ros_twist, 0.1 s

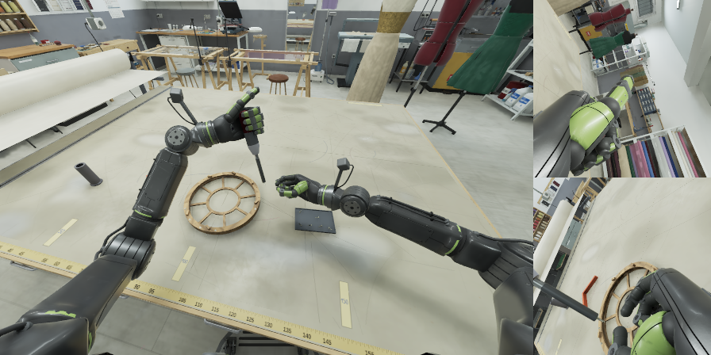R 465 -25 957, -11 99 -10, 94 7 -32, 4, tips 17 33 107, 18 61 108, 7 44 74, -10 40 66, -21 39 59. L 511 0 1173, -36 -87 33, -89 43 15, 0, tips 65 -95 79, 23 -33 65, 5 -31 66, -11 -31 66, -29 -45 76. Base. Head 0 45. Camera 104 -1 1365, 70 0 -71, 0 -100 0

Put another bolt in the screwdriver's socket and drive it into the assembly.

right_twist: {linear: {x: 0.015, y: -0.026, z: -0.035}, angular: {x: -0.29, y: -0.15, z: 0.53}}
right_gripper: {position: 0.005}
right_thumb: {thumb_x: 0.000, thumb_y: 0.000, thumb_z: 0.000}
right_index: {index_x: 0.000, index_y: 0.000, index_z: 0.000}
right_middle: {middle_x: 0.000, middle_y: 0.000, middle_z: 0.000}
right_ring: {ring_x: 0.000, ring_y: 0.000, ring_z: 0.000}
right_little: {little_x: 0.000, little_y: 0.000, little_z: 0.000}
left_twist: {linear: {x: 0.026, y: -0.025, z: -0.113}, angular: {x: 0.27, y: -0.29, z: 0.06}}
left_gripper: {position: 0.000}
left_thumb: {thumb_x: 0.000, thumb_y: 0.000, thumb_z: 0.000}
left_index: {index_x: 0.000, index_y: 0.000, index_z: 0.000}
left_middle: {middle_x: 0.000, middle_y: 0.000, middle_z: 0.000}
left_ring: {ring_x: 0.000, ring_y: 0.000, ring_z: 0.000}
left_little: {little_x: 0.000, little_y: 0.000, little_z: 0.000}
cmd_vel: {linear: {x: 0.000, y: 0.000}, angular: {z: 0.00}}
head: {pan: 0.00, tilt: 0.00}
